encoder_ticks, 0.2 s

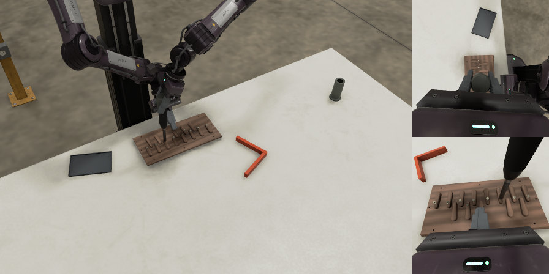R joints 49 6 -132 82 0 -77 -46, 358 9 36, 71 -3 -70, -4 -100 0, 0. L joints 49 23 -71 93 -70 -19 44, 397 -53 204, -8 -43 -90, -99 16 0, 34. Torso joints 890. Base. Camera 1350 -427 1148, -59 34 -74, 50 86 0
2610,2111,546,2980,2044,1177,1523,0,2610,2312,1239,3101,1249,1828,2545,34,890,0,0,2048

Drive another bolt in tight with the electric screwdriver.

2607,2114,549,2974,2041,1187,1521,0,2602,2313,1244,3098,1253,1825,2536,0,889,0,0,2048
